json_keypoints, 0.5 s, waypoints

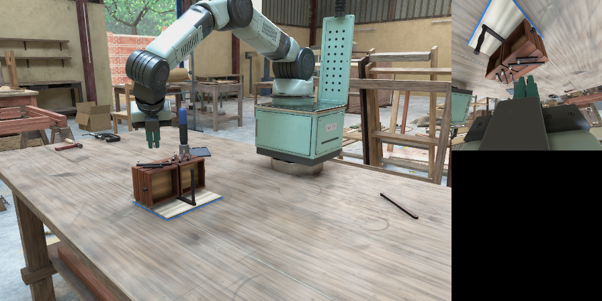R 562 -87 184, -28 -44 -85, 85 -53 -1, 6. Camera 1030 668 389, -68 -69 -26, -71 70 -1
{"arm": {"points": [595.4, -34.3, 286.8, 550.4, -79.9, 184.6, 572.7, -93.7, 184.3]}}

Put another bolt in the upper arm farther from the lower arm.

{"arm": {"points": [623.2, -29.1, 253.4, 581.9, -78.2, 151.3, 603.3, -90.0, 151.2]}}
